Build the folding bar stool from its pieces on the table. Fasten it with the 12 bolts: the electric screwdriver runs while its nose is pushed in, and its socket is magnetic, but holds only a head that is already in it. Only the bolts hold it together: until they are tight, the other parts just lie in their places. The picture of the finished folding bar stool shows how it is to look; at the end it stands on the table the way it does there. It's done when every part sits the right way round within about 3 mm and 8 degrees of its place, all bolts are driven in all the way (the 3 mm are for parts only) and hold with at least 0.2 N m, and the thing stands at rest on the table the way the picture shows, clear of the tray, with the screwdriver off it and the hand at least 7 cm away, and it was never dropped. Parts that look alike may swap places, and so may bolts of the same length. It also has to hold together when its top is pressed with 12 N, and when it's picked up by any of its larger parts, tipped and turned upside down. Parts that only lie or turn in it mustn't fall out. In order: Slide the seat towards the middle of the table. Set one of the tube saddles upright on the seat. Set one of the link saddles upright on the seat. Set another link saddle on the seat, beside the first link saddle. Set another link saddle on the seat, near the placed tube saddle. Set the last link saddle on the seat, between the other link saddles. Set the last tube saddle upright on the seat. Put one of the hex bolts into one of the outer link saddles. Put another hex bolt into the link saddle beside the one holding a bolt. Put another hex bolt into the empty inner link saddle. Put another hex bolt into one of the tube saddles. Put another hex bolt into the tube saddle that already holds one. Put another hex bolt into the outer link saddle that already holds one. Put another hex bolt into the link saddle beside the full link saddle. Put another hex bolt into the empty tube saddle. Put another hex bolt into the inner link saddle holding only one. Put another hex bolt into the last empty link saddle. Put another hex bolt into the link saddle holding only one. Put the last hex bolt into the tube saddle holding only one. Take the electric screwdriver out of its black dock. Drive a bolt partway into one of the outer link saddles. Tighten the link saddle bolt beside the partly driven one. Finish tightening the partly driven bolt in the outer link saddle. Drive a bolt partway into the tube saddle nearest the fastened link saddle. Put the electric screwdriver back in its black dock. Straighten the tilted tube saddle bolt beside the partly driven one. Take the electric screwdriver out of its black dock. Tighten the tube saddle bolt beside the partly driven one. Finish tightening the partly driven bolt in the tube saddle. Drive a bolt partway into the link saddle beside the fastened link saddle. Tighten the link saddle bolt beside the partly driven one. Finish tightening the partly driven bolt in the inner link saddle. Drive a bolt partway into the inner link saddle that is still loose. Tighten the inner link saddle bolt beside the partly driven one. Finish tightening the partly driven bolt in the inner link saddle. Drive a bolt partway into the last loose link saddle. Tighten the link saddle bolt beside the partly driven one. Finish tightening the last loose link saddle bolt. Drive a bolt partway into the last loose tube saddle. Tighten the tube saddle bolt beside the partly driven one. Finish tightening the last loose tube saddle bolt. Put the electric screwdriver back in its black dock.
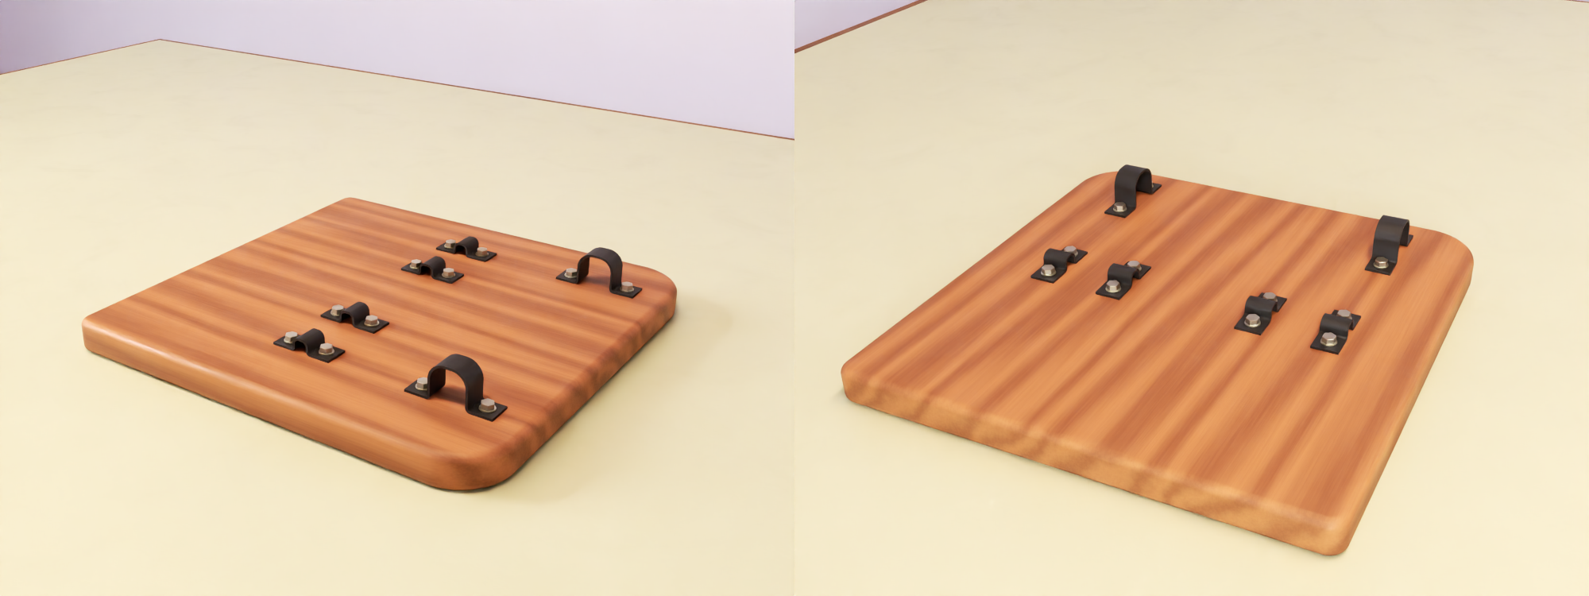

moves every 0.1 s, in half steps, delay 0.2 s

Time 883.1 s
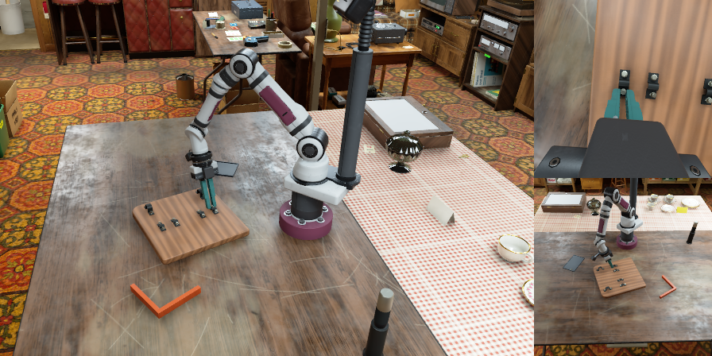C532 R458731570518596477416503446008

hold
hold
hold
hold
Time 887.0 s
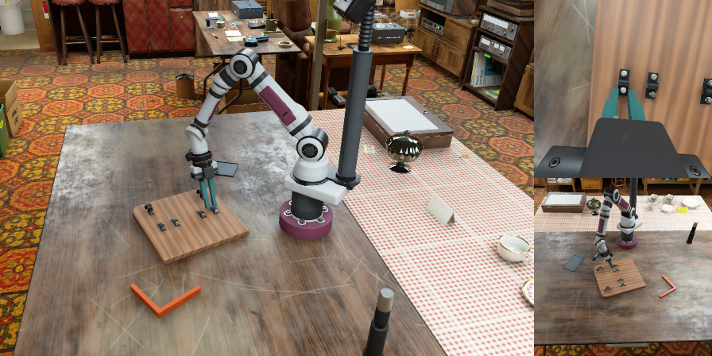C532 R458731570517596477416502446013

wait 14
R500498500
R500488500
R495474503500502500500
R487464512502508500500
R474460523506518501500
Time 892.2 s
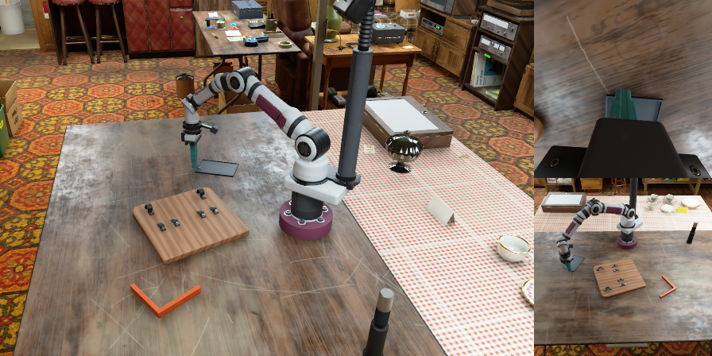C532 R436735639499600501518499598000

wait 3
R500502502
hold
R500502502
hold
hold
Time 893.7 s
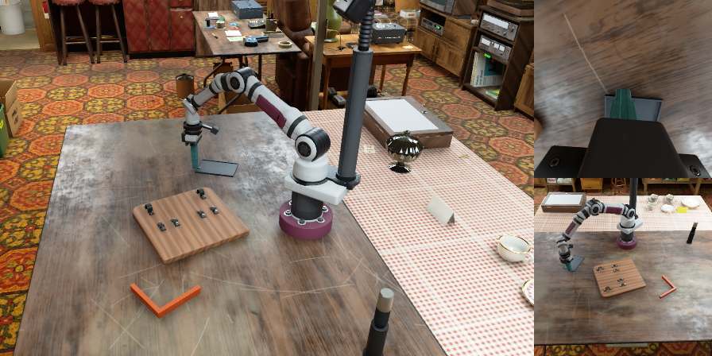C532 R437735640499600501518499598000

R521500496
R519500496
R513500495
hold
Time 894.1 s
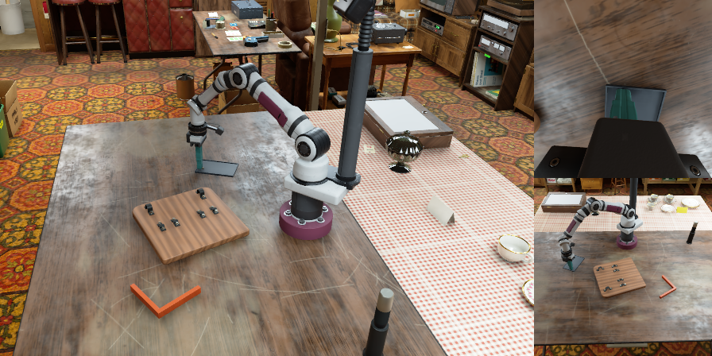C532 R441735639499600501518499598000

hold
hold
hold
hold
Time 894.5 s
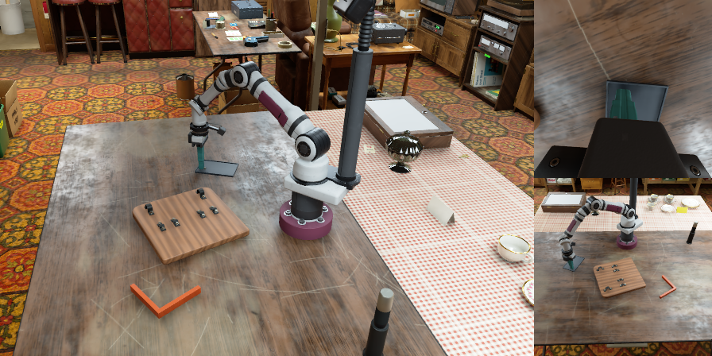C532 R442735638499600501518499598000

hold
hold
hold
R500498500
R500490502
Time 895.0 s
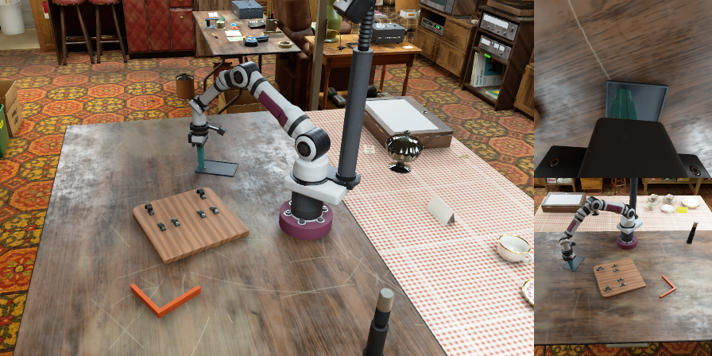C532 R442735638499600501518499598000

R500480502
R500468502
R500456500
R502446500
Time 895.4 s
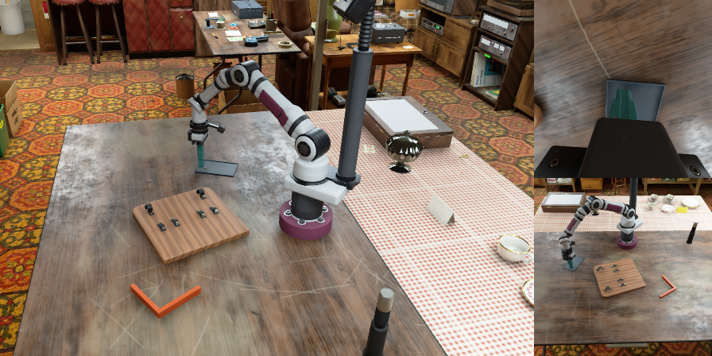C532 R442732638499600501518499598000

R502444500
R500452500
R500464500
R500482498
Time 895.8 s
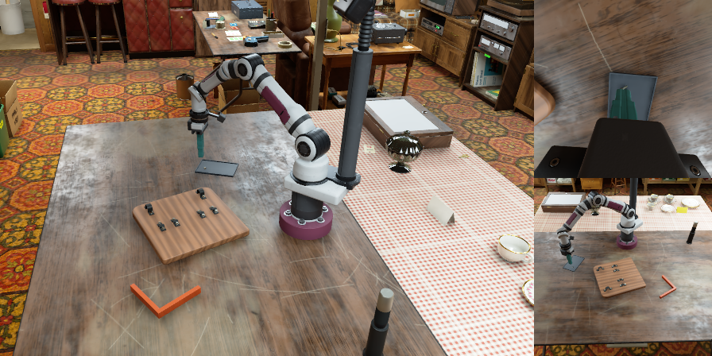C532 R442721638499600501518499598000

hold
hold
hold
hold
hold
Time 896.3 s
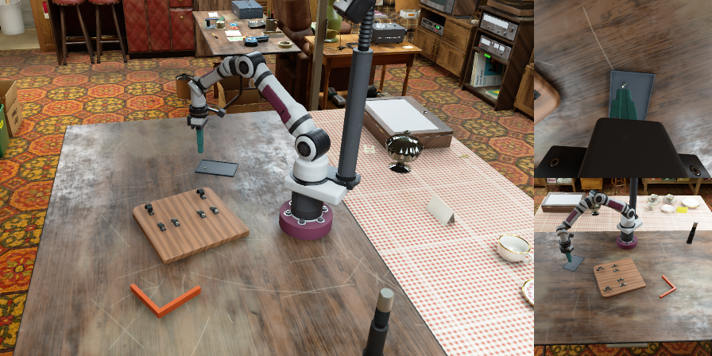C532 R442718638499600501518499598000

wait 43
R500492502
R500482502
R514478503504496493500
R534484505508490483514
R561504511515482470500
R582520520521474460500
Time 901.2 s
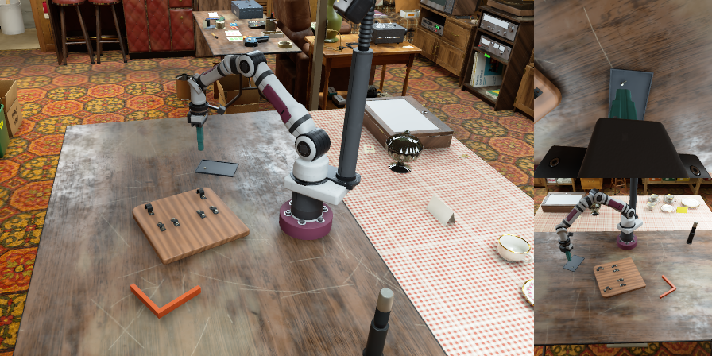C532 R443715639501600502517498599000

R590522528527466453500
R587514531529462453500
R574504535528458455500
R559498538528456457500
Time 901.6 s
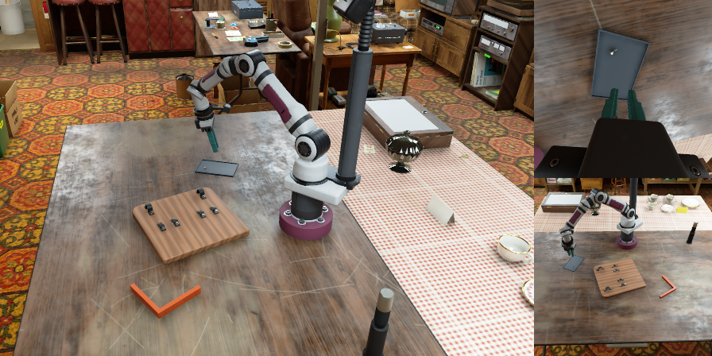C532 R459717643524595518497482598014

R543492536527452459500
R530490533525450460500
R512488529522446464500
R496488526521444468500
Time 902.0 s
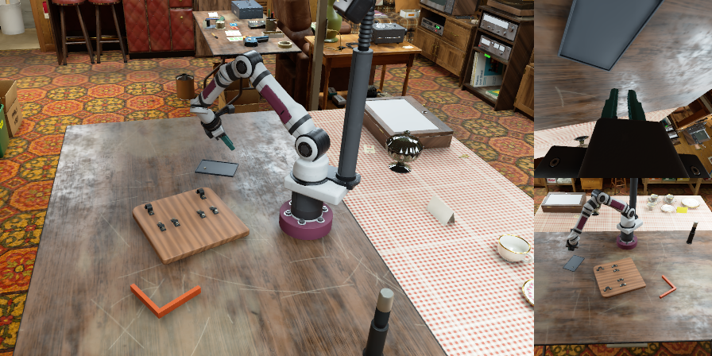C532 R472717651540579546460470586014

R484490517519442471500
R474494509516442475500
R464500498511440476500
R454506486509438477500
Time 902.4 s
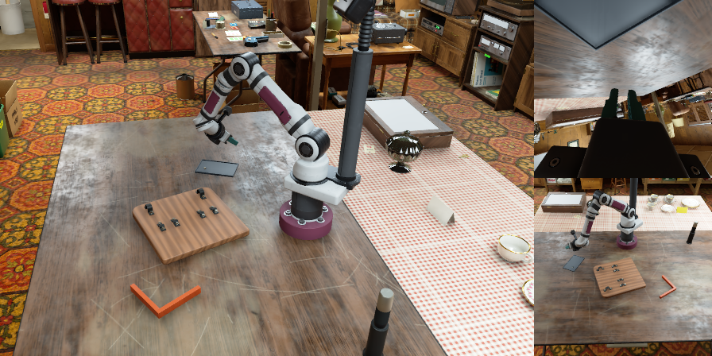C532 R472714657533561572423473558014

R448514474504438480500
R445520463502438482500
R446526449498436483500
R444530437496436483500
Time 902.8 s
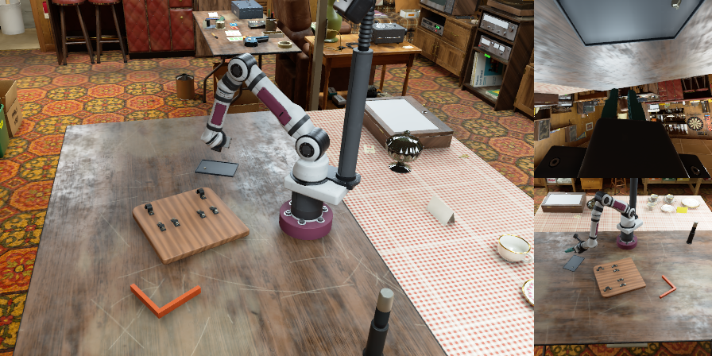C532 R463715654507552585403485517014

R452534430493440484500
R460538430490448488500
R473542455492464492500
R485544486495482495500
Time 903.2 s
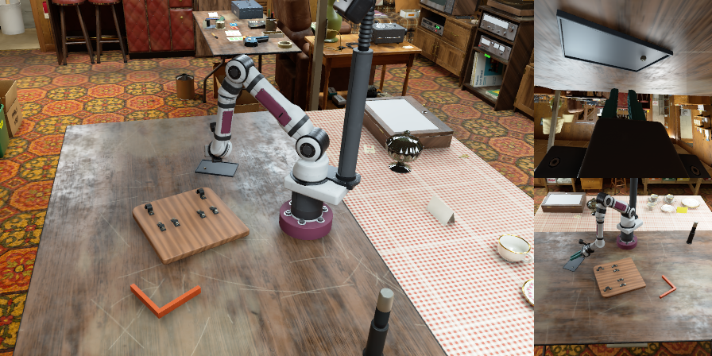C532 R451721642476555580404497473014

R492530500496492499500
R498512502
hold
hold
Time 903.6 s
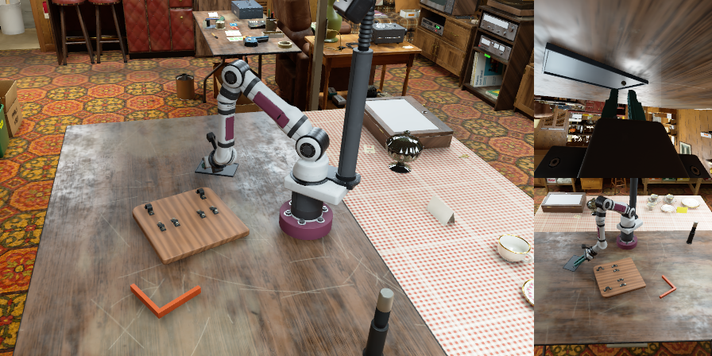C532 R447729636465559573410500457014

hold
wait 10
R500502502
R499506506
R496510509
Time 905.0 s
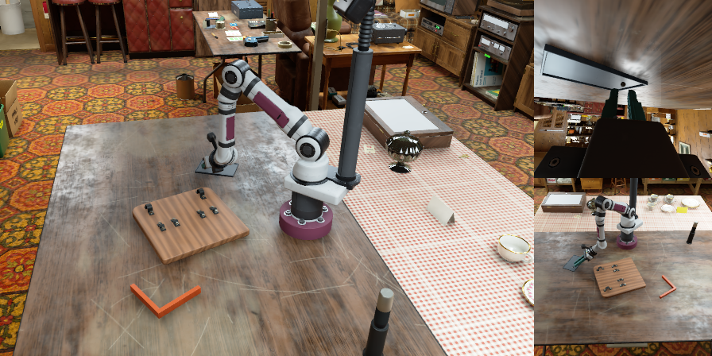C532 R447730636464559572410499456014

R494510511
R494510511
R495510511
R495512511500502500500
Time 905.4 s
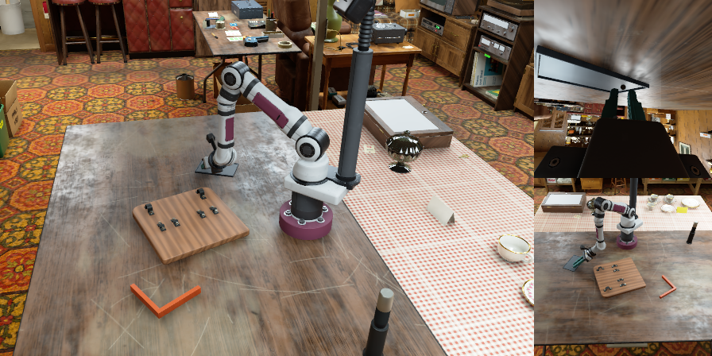C532 R446732638464559572410499456014

R495512511
R495508511
hold
hold
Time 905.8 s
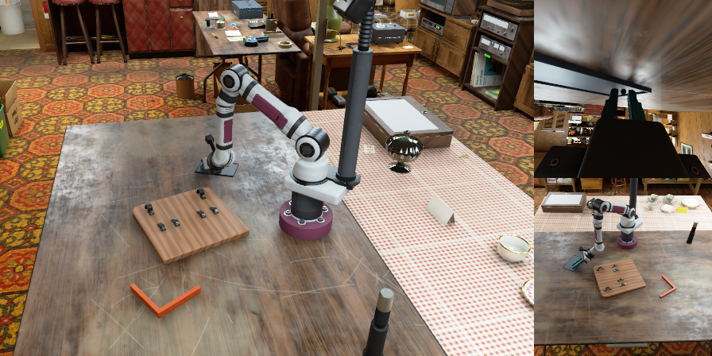C532 R445734641465559572410499457014

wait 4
R500504498
R500506498500500500486
hold
hold
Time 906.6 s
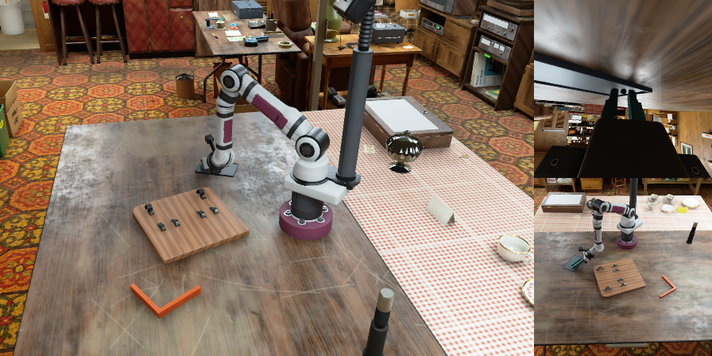C532 R445734641465559573410499457014

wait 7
R500504498
R500496498
R500488498
R500482500
R500482500
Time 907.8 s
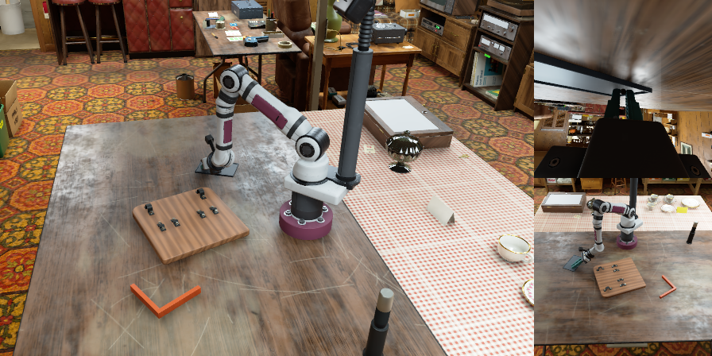C532 R445734641465559573410499457008

hold
hold
hold
hold
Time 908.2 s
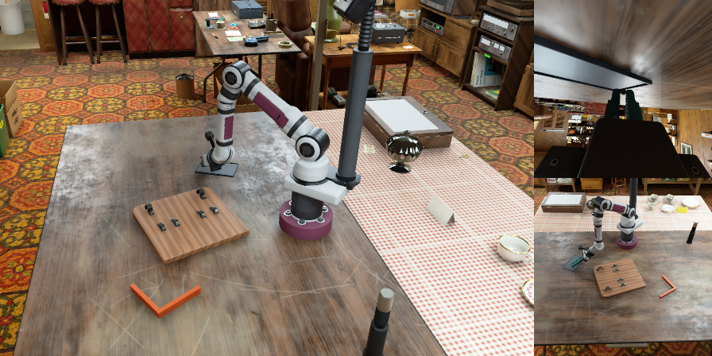C532 R445731641465559572410499457008

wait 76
R500494502
R500486502
R496474499
R487460493495498503500
R467454484488494508500
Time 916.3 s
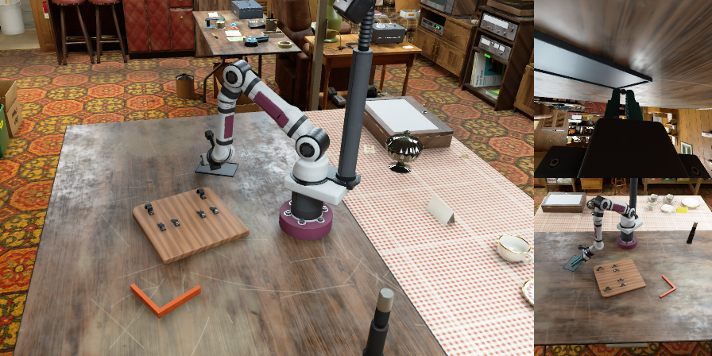C532 R445729641465559573410499457008

R442458473477490513500
R423464459466486515500
R415468447458484513500
R421474440455482509500
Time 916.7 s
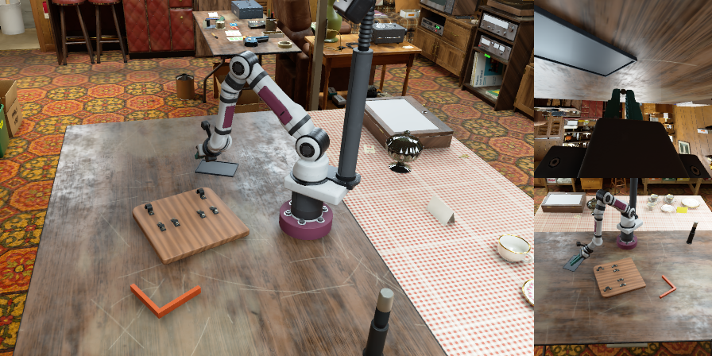C532 R438721638459563566412491454008

R435478434452482502500
R450484430452482494500
R467492427454484488500
R482498424455484480500
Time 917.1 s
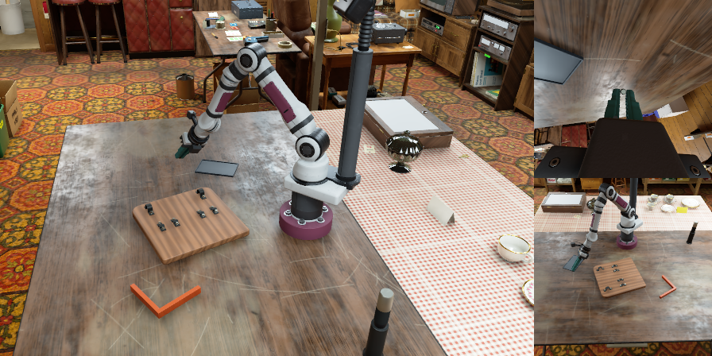C532 R422716626450577539418471451008

R498504426457484474500
R521512431458486466500
R541516435461486461500
R558518441465486453500
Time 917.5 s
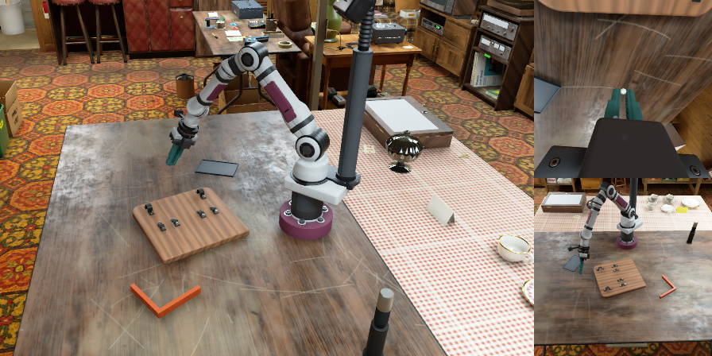C532 R419716610459591507419467452008

R575516449466488448500
R585518459471488447500
R586522472476488450500
R570530480485492458500
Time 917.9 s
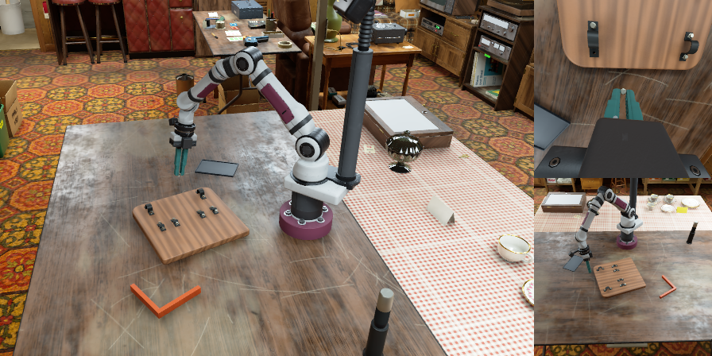C532 R430719598490598481415481451008

R541538491491496474500
R517536496496498489500
R504522499
hold
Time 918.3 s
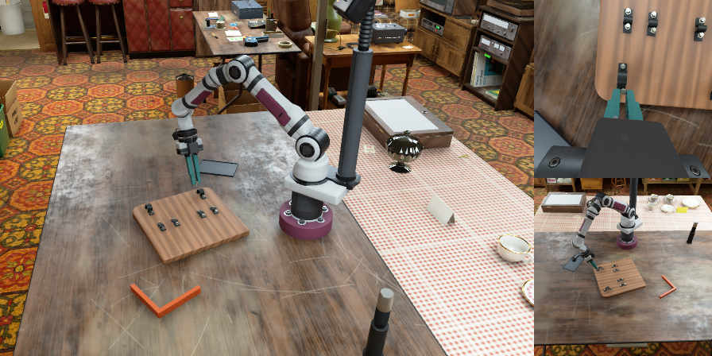C532 R444725593519593470415500447008

hold
hold
hold
hold
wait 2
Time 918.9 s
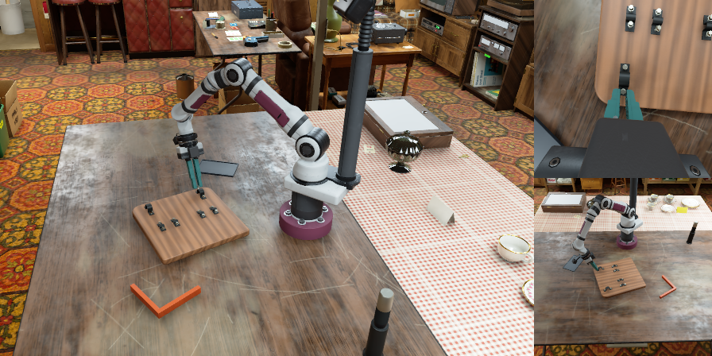C532 R444728593520593469415500447008

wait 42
R500504500
R500512500
R500514500
hold
hold
hold
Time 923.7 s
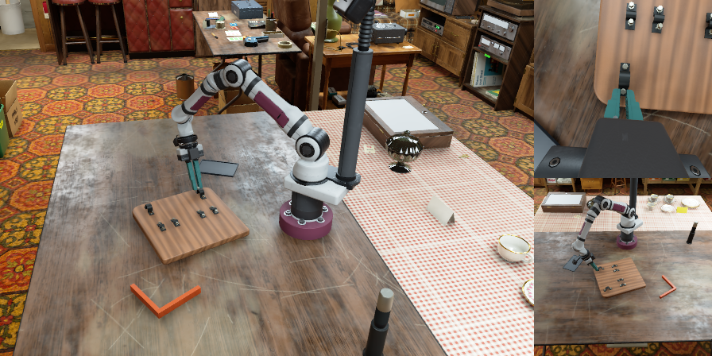C532 R444729593520593469415500447008

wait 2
R500502500
R500506500
R498508500
hold
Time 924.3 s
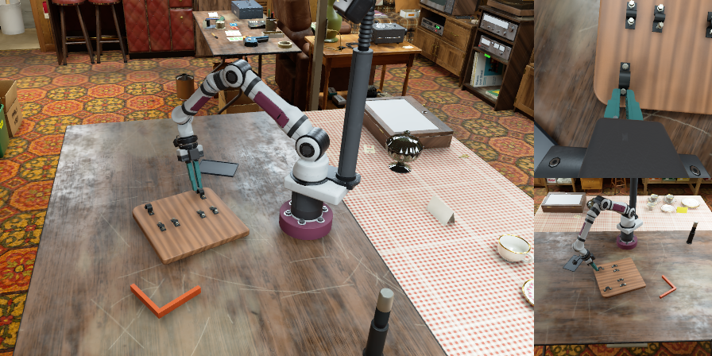C532 R444730593520593469415500447008

hold
R500500502
hold
hold
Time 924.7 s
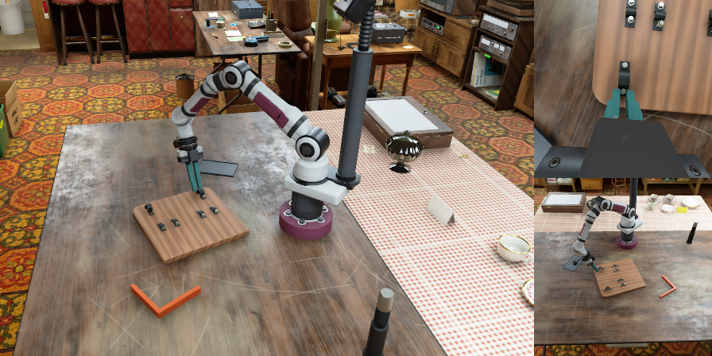C532 R444731593520593469415500447008

hold
R500502500
hold
hold
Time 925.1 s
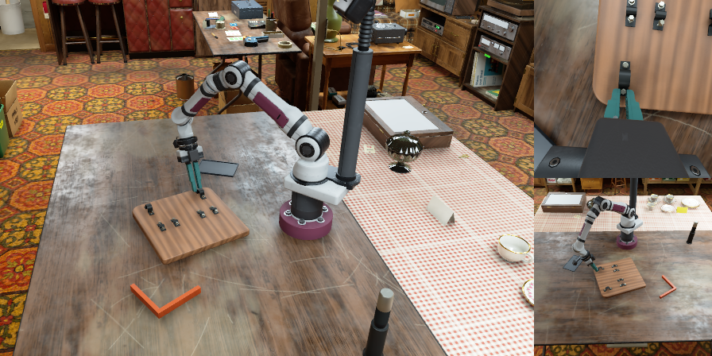C532 R444731593520593469415500447008

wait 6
R500500500500500500514
R500500500500500500505
hold
hold
hold
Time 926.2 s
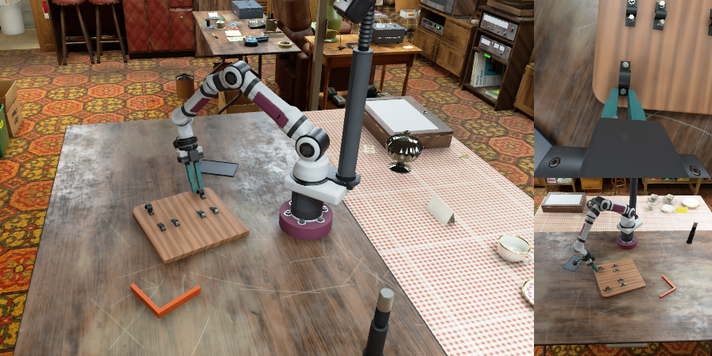C532 R444731593520593469415500447021

hold
hold
hold
hold
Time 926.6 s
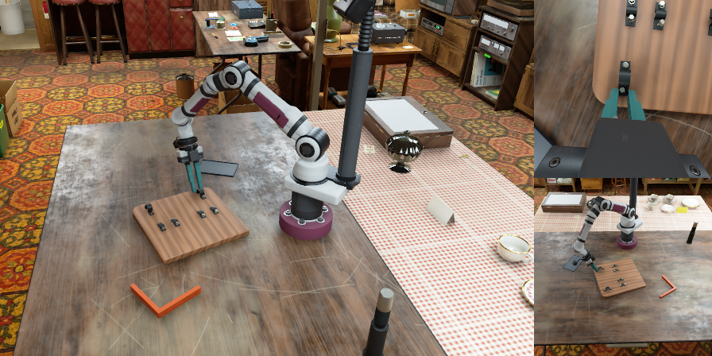C532 R444731593520593469415500447013

hold
hold
hold
hold
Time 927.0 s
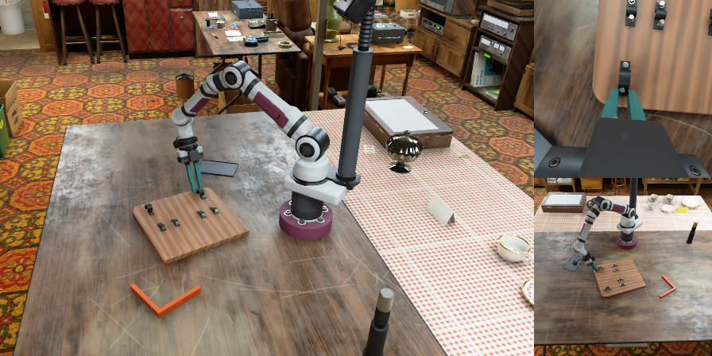C532 R444731593520593469415500447013

hold
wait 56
R500490502
R498478502
R490468492500498500500
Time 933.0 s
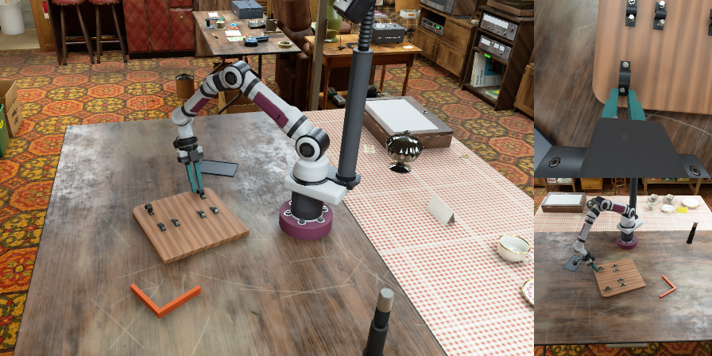C532 R444731593520593469415500447013

R482464478500496500500
R471470455500494500500
R464480431502492500500
R462484414502492500500
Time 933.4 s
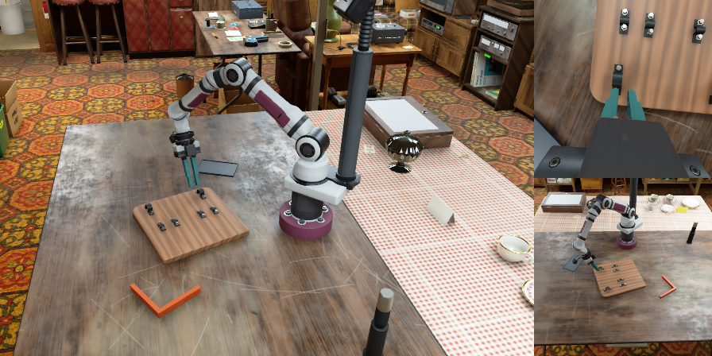C532 R441724590520593470416500445013

R461484406500492502539
R466484402500490502500
R472484402500490502500
R479482399500492502500
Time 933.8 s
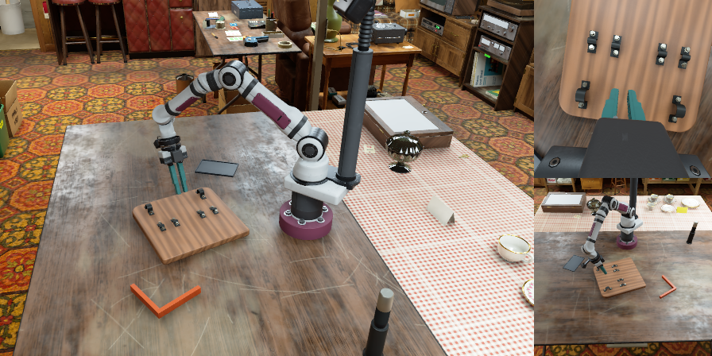C532 R433721572521594473420501440020

R485482399498492502500
R492484398498490502500
R496486397498490502500
R500484396498492502500
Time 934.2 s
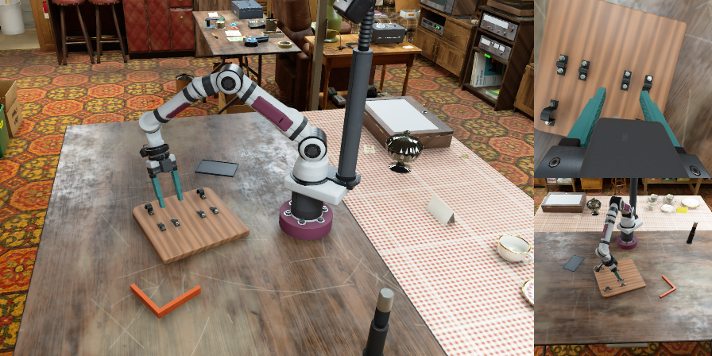C532 R429717551522594475424500435052

R507482395498492502500
R513482396496492501500
R516484397496490501500
R520484400496490501500
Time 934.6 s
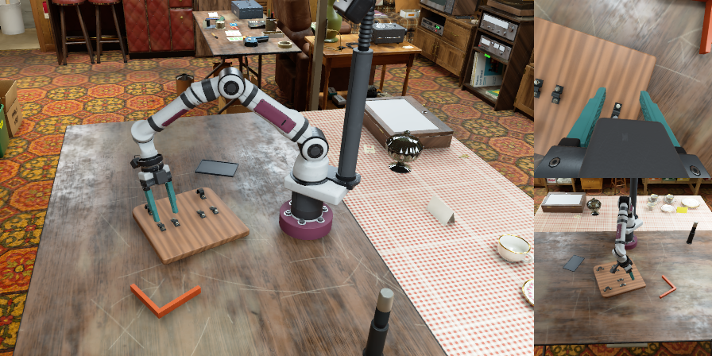C532 R430714529523595476429499430052

R526482401496492501500
R532482403496492499500
R536484403496490499500
R539482406496490499500
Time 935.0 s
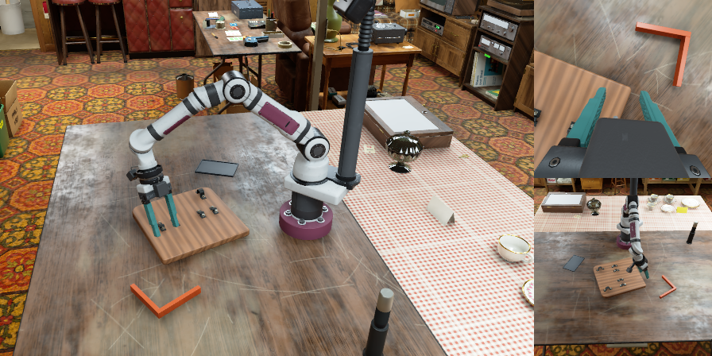C532 R435710508523594476434498425052

R545482407496492499500
R550482411496492499500
R556484412497490497500
R562482413497490497500
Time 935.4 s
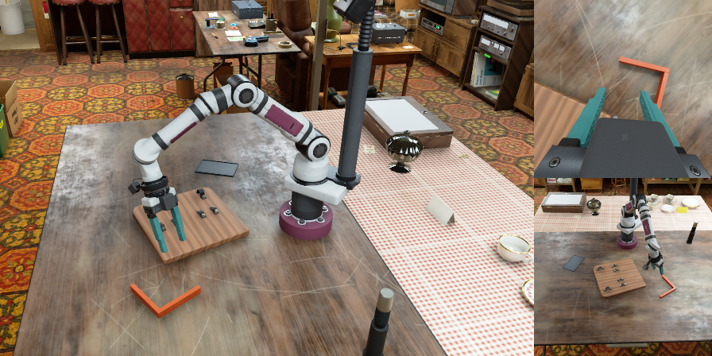C532 R444706489525594477439497421052

R565480416497492497500
R569480421497492497500
R570484423497490497500
R576484426497490497500
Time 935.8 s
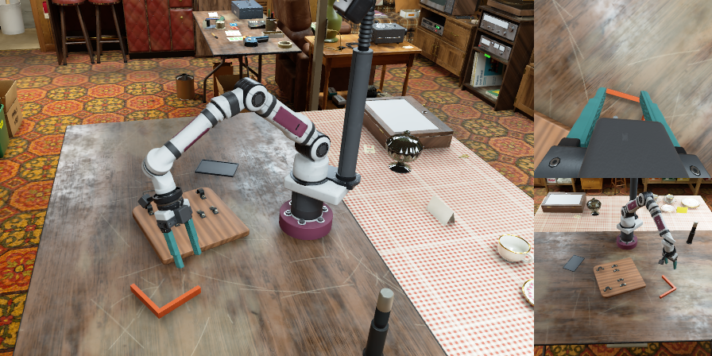C532 R457702471528593477445496417052

R581480430497490497500
R584478434497492495500
R587480439497492495500
R586480443497490495500
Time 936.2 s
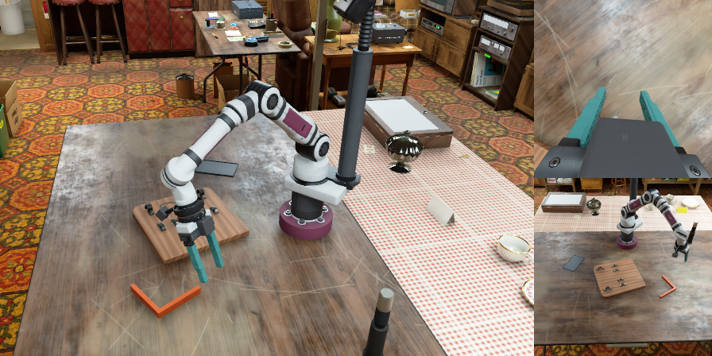C532 R473699456530593478451496413052

R588480444497490495500
R591482448497490495500
R596482454497490495500
R597482460497490495500
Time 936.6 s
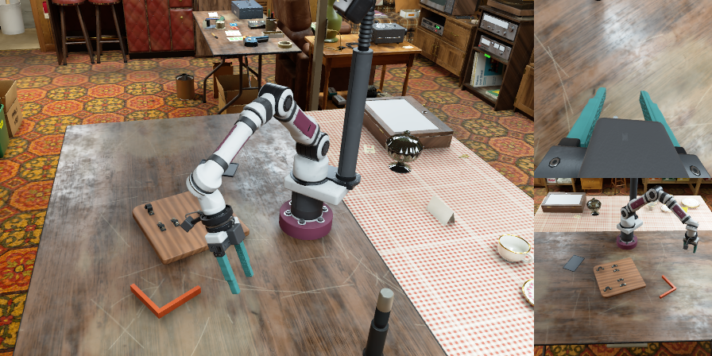C532 R491694444534592479457496410052

R598482466497492493500
R599482470499492494500
R602482475499490494500
R605480480499490494500
